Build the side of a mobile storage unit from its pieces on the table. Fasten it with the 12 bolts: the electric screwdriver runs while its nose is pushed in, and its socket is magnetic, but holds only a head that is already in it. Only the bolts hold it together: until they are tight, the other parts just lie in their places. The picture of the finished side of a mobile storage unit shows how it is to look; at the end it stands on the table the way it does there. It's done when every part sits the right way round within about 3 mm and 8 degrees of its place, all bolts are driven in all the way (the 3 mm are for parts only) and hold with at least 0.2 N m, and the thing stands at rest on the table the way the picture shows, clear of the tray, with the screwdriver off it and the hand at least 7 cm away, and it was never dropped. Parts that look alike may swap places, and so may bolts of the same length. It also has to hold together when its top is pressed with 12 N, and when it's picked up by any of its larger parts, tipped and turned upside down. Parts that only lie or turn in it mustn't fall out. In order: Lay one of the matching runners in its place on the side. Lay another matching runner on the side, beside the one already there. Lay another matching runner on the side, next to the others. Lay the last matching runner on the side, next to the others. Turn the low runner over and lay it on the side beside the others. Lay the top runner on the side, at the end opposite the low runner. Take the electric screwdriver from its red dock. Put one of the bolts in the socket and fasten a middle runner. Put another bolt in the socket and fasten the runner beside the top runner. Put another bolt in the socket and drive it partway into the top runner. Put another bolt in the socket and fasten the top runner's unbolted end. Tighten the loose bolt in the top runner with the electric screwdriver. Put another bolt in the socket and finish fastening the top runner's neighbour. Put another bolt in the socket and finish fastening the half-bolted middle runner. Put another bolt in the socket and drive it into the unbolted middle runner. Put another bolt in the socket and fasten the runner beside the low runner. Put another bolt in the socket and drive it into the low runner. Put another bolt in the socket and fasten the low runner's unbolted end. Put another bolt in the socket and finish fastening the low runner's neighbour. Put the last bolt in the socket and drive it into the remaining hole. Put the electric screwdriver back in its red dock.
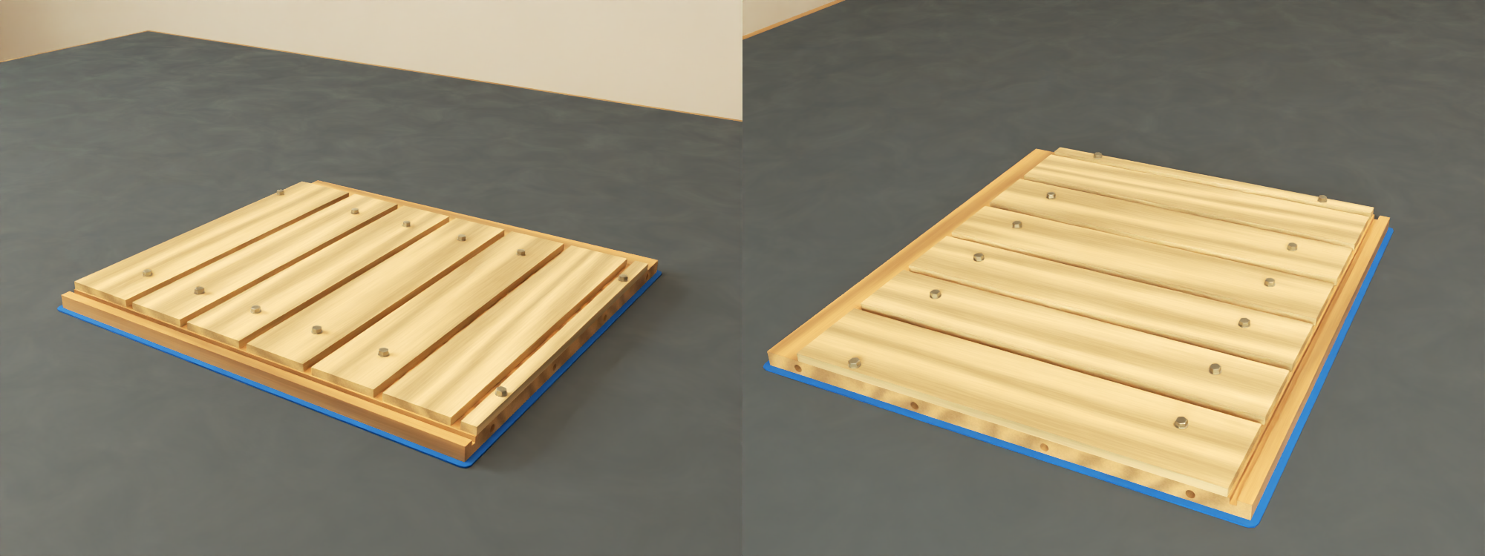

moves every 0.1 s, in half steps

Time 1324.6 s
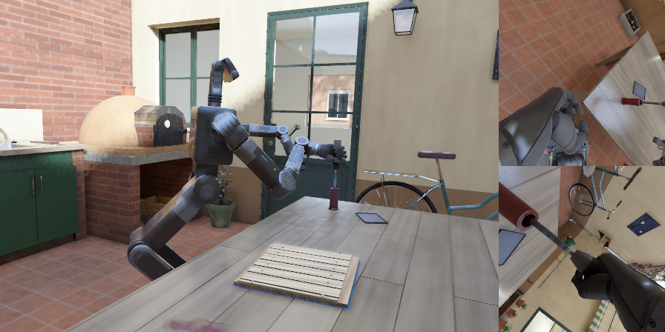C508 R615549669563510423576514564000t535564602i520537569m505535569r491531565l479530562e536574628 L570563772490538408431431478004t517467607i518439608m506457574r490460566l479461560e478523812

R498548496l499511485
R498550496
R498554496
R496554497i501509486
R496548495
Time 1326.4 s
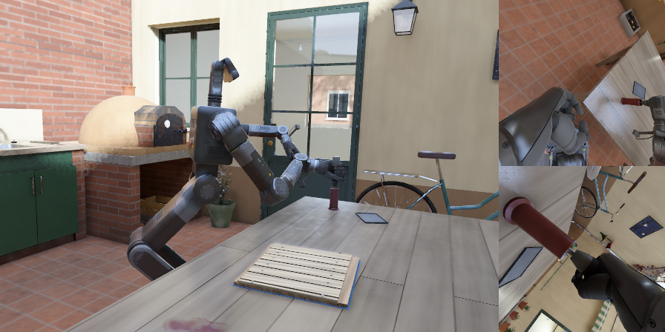C508 R614569668563510423576514564000t536564602i520537569m505535569r491531565l478530562e530579625 L570562772490538408431431478004t517467607i518439608m506457574r490460566l479461560e478523812

R503496496
R507496497
R507500497
R504504498
R500508500
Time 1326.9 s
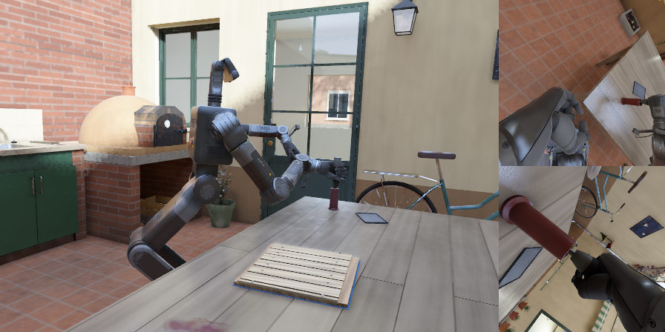C508 R616570668563510423576514564000t536564602i520537569m505535569r491531565l478530562e530579625 L570562772490538408431431478004t517467607i518439608m506457574r490460566l479461560e478523812

R499508498
R497508499
R497508499l500511484
R497508499
R499496498
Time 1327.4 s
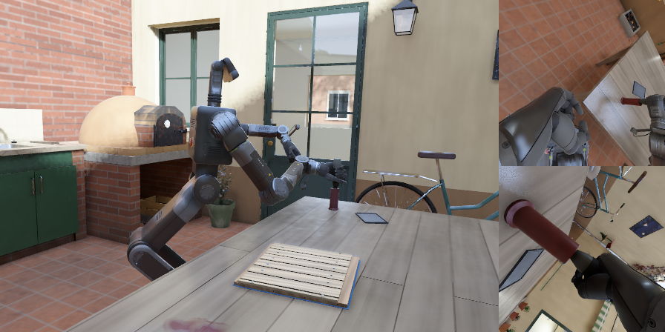C508 R616571668563510423576514564000t536564602i520536569m505535569r491531565l478530562e530580625 L570562772490538408431431478004t517467607i518439608m506457574r490460566l479461560e478523812

R499496498
Ri501510486
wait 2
Rr499512489
hold
R500498496
R505498493
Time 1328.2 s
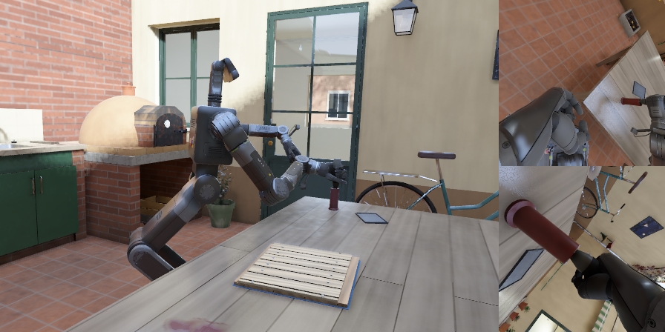C508 R616571668563510423576514564000t536564602i520537569m505535569r491531565l479530562e530580625 L570562772490538408431431478004t517467607i518439608m506457574r490460566l479461560e478523812

R508500494
R506498499
R503498505
R500498509
R495498509
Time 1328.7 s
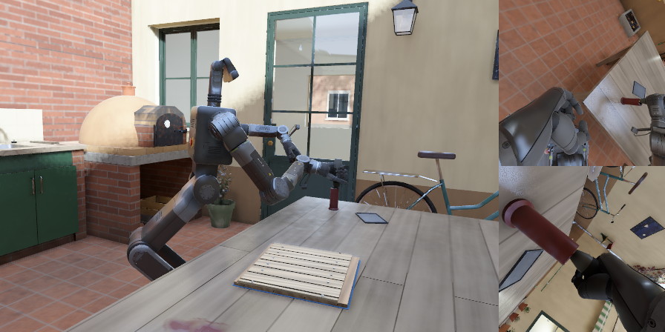C508 R617571669563511423575515564000t536564602i520536569m505535569r491531565l479530562e530579626 L570562772490538408431431478004t517467607i518439608m506457574r490460566l479461560e479523812

R490498507i501510487
R488498503l499511485
R488500497
R488500493
R490500489
